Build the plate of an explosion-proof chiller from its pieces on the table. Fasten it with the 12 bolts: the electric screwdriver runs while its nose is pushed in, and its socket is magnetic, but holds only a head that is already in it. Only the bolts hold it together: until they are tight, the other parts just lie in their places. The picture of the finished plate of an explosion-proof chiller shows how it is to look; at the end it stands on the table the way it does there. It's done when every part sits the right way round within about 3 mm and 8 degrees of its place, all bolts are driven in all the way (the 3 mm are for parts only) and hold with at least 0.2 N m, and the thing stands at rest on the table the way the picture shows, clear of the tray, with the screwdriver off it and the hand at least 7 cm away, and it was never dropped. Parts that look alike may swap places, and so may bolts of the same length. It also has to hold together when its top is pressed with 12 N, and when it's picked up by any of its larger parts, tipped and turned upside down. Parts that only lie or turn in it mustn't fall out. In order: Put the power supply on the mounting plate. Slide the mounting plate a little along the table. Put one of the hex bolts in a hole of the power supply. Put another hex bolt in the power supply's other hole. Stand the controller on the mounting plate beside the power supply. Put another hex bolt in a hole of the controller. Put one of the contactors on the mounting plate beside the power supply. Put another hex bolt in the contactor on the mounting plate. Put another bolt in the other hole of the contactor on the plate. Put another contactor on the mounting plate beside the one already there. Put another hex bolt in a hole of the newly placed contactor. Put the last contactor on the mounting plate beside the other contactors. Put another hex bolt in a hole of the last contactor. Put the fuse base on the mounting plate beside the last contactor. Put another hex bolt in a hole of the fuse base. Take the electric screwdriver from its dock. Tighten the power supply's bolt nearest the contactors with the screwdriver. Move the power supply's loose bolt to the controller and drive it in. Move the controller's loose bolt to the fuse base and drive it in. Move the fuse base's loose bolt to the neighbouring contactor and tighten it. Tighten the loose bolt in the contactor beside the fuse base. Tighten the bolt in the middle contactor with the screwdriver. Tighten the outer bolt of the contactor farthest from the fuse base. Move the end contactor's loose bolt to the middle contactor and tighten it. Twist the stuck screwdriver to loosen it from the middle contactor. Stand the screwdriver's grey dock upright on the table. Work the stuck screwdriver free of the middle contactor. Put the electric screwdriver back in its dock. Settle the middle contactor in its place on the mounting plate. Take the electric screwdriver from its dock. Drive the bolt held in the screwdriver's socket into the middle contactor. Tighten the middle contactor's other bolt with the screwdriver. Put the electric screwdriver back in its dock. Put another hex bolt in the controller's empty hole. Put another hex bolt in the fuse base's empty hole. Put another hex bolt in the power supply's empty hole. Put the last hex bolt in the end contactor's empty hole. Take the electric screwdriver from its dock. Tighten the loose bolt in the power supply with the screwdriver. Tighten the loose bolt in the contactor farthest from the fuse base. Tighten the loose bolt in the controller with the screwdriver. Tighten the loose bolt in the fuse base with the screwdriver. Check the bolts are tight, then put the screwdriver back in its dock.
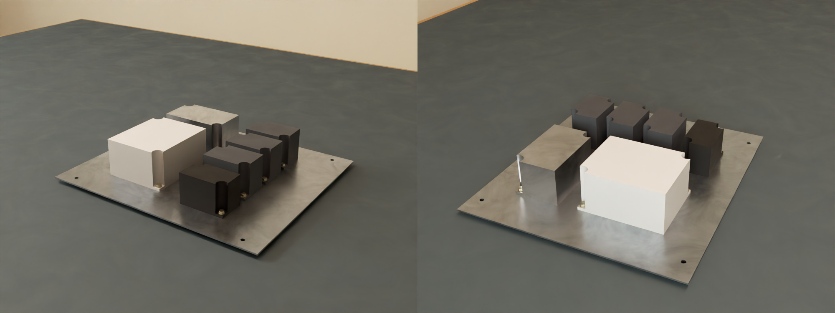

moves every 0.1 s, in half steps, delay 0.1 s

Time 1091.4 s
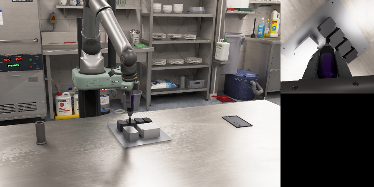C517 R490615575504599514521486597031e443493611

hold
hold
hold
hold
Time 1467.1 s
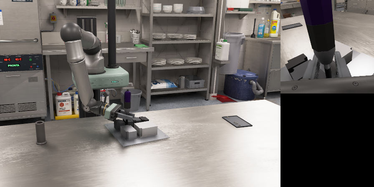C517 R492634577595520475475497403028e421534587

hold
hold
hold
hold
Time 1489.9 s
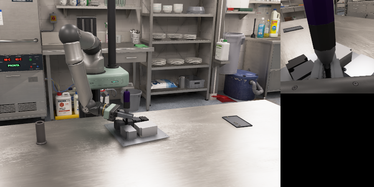C517 R492633577596516475476496403010e419535586

hold
hold
hold
hold
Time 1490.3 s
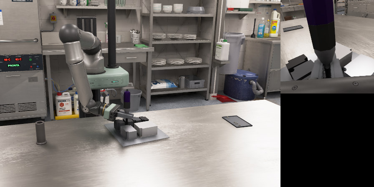C517 R492633577596516475476496403010e419535587

hold
hold
hold
hold
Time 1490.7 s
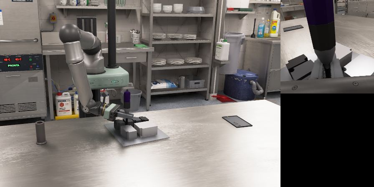C517 R492633577596516476476496403010e419535587

hold
hold
hold
hold
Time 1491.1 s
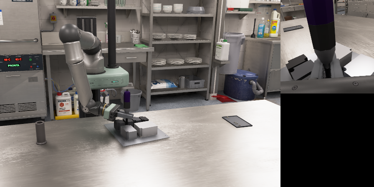C517 R491633577596516476476496403010e419535587

hold
hold
hold
hold
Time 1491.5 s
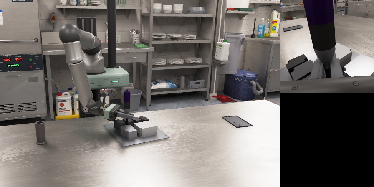C517 R491633577596516475476496403010e419535587

hold
hold
hold
hold
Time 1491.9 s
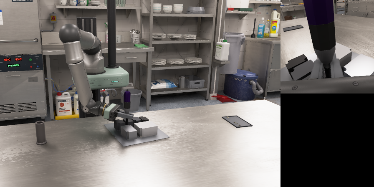C517 R491633577596516476476496403010e419535587

hold
hold
hold
hold
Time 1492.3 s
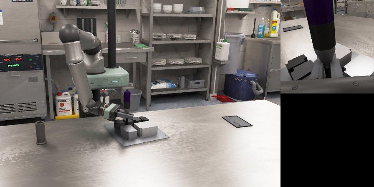C517 R491633577596516475475496403010e419535587

hold
hold
hold
hold
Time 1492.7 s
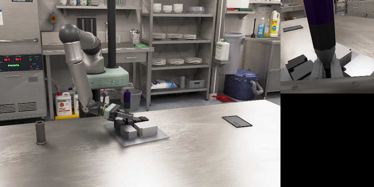C517 R491633577595516475475496403010e419535587

hold
hold
hold
hold
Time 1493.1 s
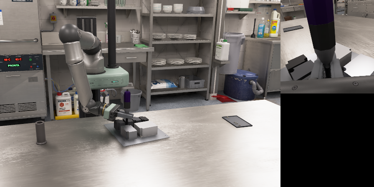C517 R491633577596516475476496403010e419535587

hold
hold
hold
hold
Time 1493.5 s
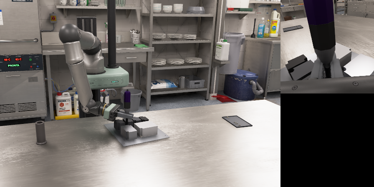C517 R491633577596516475476496403010e419535587

hold
hold
hold
R506502498
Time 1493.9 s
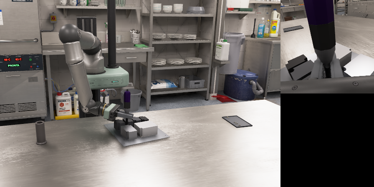C517 R491633577596516475475496403010e419535587

R506500498499500483500
R506500498497500481500
R506502498497500481500
R506500498
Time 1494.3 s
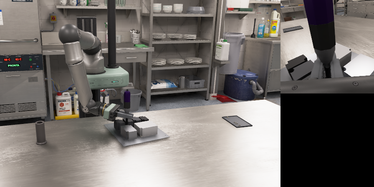C517 R491633577596515475475496403010e419535586

R507502496497500481500
hold
R506500498
hold
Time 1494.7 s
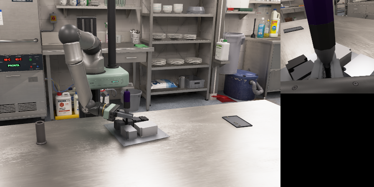C517 R491633577596514475476496403010e419536586

hold
hold
hold
hold
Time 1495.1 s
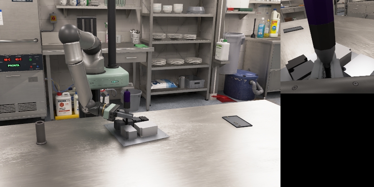C517 R491633577596515475476496403010e419536587

hold
hold
hold
hold
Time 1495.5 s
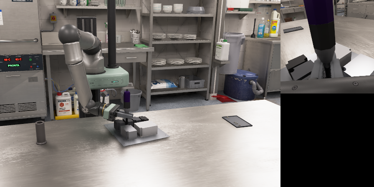C517 R491633577596515475475496403010e419536586

hold
hold
hold
hold
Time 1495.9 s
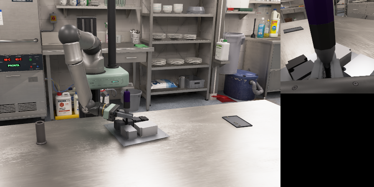C517 R491633577596514475475496403010e418536586

hold
hold
hold
R509500498498500479500
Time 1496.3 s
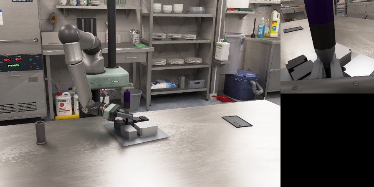C517 R491633577596515475475496403010e419536586

hold
R509500498498500479500
hold
R509500498496500477500
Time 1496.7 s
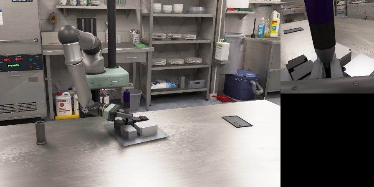C517 R491633577596513475475497403010e418536586

hold
hold
hold
hold
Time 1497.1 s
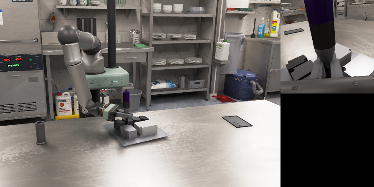C517 R491633577596513475475497403010e418537586

hold
hold
hold
hold
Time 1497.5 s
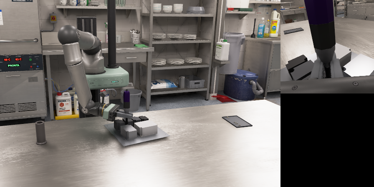C517 R491633577596513475475496403010e418536586

hold
hold
hold
hold
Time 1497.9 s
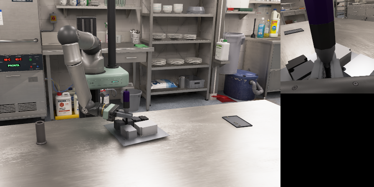C517 R491633577596513475475496403010e418537586

hold
hold
hold
hold
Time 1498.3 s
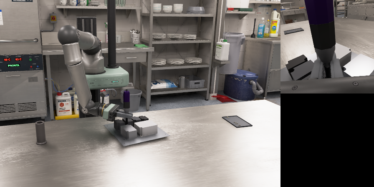C517 R491632577596512475475497403010e418537586

hold
hold
hold
hold
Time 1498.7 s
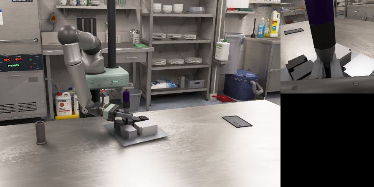C517 R491632577596512475476497403010e418537586

hold
hold
hold
hold
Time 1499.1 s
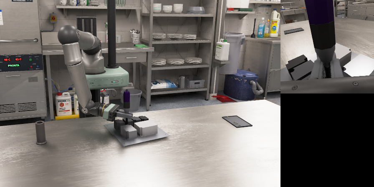C517 R491633577596513475476496403010e418537586

hold
hold
hold
hold
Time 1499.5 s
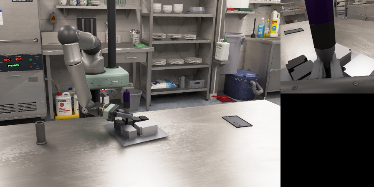C517 R491633577596513475475496403010e418537586

hold
hold
hold
hold
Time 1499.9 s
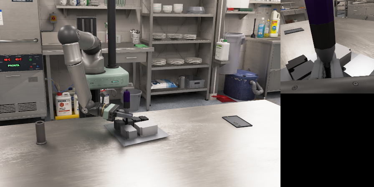C517 R491632577596513475476496403010e418537586

hold
hold
hold
hold
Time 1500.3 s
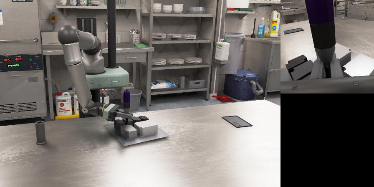C517 R491632577596512475475496403010e418537586

hold
hold
hold
hold
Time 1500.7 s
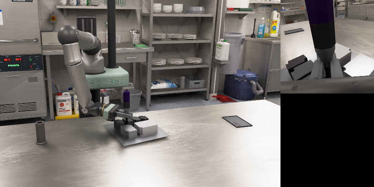C517 R491633577596513475476496403010e418537586

hold
hold
hold
hold
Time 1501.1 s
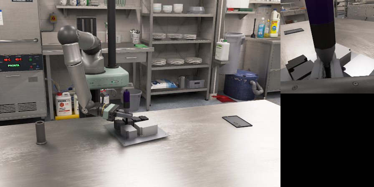C517 R491633577596513475476496403010e418537586

hold
hold
hold
hold
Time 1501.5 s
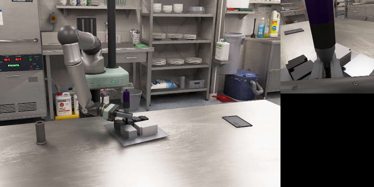C517 R490632577596512475475496403010e418537586

hold
hold
R510502497497500481500
hold
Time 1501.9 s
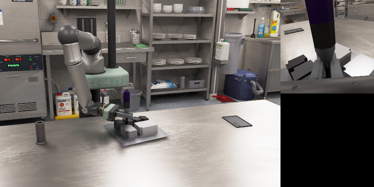C517 R491633577596513475475497403011e418536586

R509502498498500486500
R507504496500500487500
R506502498498500488500
R503502497499500490500
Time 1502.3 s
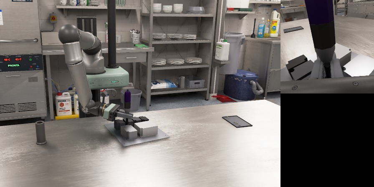C517 R491633577596515475476496403010e419536587

R503504497502500493500
R502504499502500496500
R500504497502502499500
R499504498503502500500
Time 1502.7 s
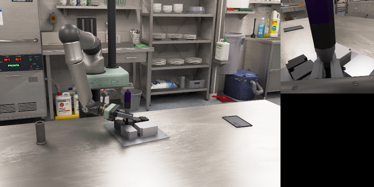C517 R491633577596516476476496403010e419535587

R499506498504502502500
R499506498504500505500
R499506498504500505500
R499506498504500505500
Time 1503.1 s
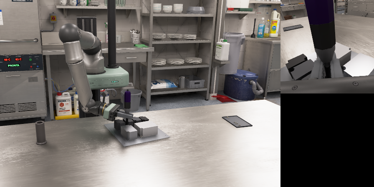C517 R491633577595517475476496403010e419535587

hold
hold
hold
R499504498
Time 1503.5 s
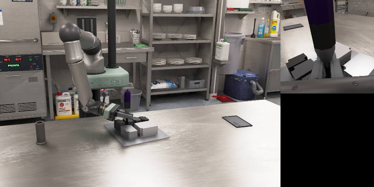C517 R491633577595518476476496403010e419534587

hold
hold
hold
hold
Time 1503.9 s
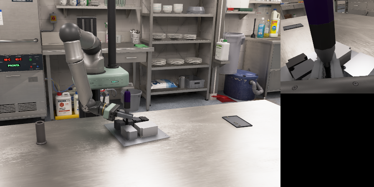C517 R491633577595518476476496403010e419534587

hold
R499504498504502502518
hold
hold
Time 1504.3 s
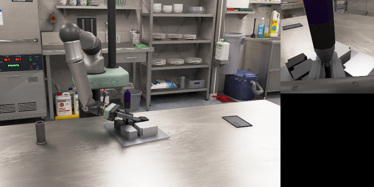C517 R491634577595519475475496403028e419534587

hold
hold
hold
hold
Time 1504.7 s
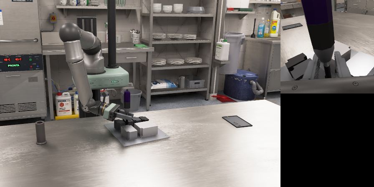C517 R491634577595519475475497403028e419534587

hold
hold
hold
hold
